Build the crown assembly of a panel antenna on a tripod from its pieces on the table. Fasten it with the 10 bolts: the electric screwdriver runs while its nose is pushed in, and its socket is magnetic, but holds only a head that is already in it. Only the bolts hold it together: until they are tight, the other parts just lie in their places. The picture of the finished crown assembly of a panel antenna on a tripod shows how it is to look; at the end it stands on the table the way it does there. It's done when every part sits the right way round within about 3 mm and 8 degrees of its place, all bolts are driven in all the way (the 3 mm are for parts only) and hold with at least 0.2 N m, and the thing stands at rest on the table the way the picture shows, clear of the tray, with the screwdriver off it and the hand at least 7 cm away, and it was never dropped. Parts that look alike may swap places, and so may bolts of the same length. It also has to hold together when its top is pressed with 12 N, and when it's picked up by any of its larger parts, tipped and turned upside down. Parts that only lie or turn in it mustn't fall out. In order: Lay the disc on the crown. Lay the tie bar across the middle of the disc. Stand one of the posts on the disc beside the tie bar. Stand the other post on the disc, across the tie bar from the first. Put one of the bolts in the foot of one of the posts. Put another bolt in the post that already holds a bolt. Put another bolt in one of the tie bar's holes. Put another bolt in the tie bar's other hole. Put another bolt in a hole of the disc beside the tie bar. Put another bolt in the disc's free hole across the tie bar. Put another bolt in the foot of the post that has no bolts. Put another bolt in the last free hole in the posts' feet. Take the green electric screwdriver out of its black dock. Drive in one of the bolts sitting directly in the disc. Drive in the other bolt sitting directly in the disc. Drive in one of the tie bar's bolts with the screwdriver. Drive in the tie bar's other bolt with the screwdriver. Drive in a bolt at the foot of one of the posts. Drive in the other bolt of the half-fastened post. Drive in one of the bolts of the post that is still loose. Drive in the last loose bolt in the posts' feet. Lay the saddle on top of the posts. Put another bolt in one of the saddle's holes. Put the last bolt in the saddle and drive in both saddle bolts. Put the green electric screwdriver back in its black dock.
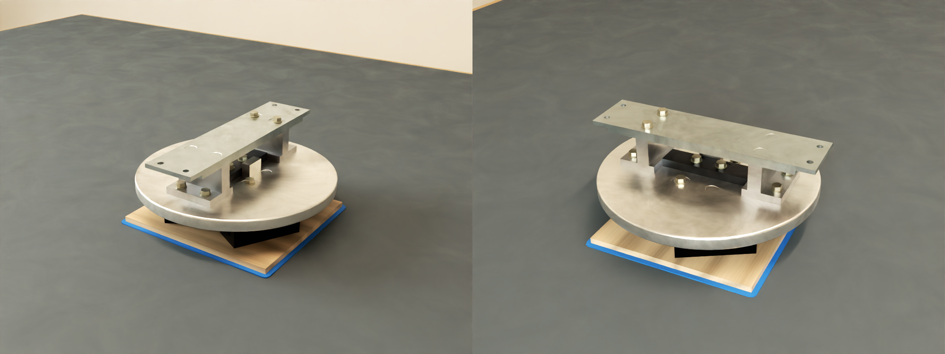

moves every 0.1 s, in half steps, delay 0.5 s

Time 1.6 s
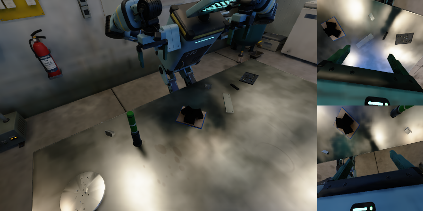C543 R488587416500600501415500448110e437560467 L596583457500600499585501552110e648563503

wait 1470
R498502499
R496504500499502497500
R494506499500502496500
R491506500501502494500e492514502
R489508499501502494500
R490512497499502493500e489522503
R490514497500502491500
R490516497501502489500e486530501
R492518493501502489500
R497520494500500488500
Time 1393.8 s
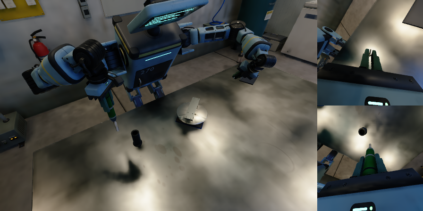C543 R444604360499600500479500402029e377582380 L613646468466577554575557466008e616587513

L428486429474528525500
L424492431474528525500
L424492431473528523500
L424494431472530521500e483502445
L425496430470530520500
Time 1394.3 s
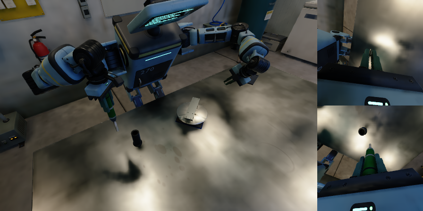C543 R444604360499600500479500402029e377582380 L592642447460579546546561435008e615586499

L426498428470528520500
L427498427470528520500
L425502427471530519500
L424502424470530517500
L424504424471530516500
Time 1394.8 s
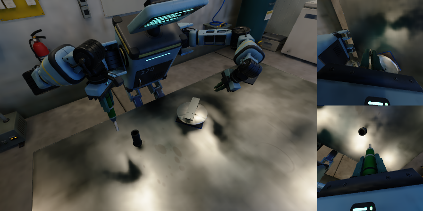C543 R444604360499600500479500402029e377582380 L571640428455581538512548413008e611587484

L428506429472528514500
L437512441473524513500
L452520454478518509500
L468524469485512507500
L481524481492506504500e485508487
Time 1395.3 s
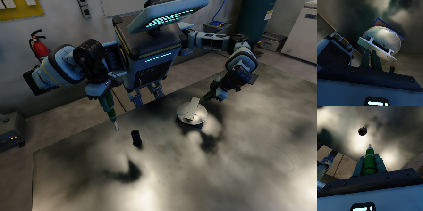C543 R444604360499600500479500402029e377583380 L551640408450581529479521405008e603591467

L494518491496502502500
L500512497
hold
hold
hold
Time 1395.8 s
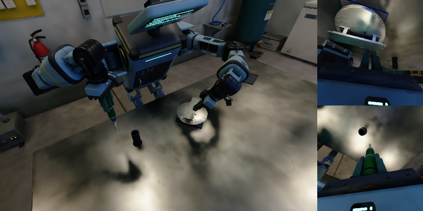C543 R444604360499600500479500402029e377583380 L537645395447582524460501408008e593596454

hold
hold
hold
hold
hold
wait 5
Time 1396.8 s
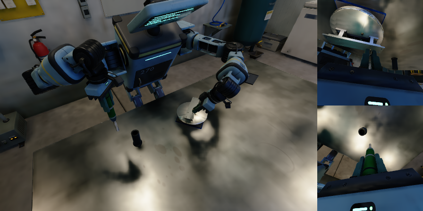C543 R444604360499600500479500402029e377582380 L536647394447582523460500408008e592597454

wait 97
L500502500504500498500
L502506501511500496500
L500508503514500495500
L502510501
L502510501
L502508501
L499506502
hold
L499504502
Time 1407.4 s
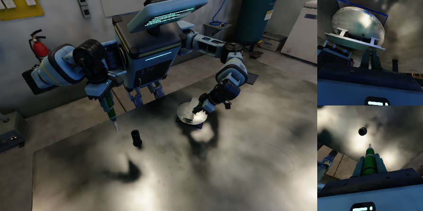C543 R444604360499600500479500402029e377582380 L536648394449581528460507409008e590597451

L499502502
L497500500
hold
L498498499
L500498497
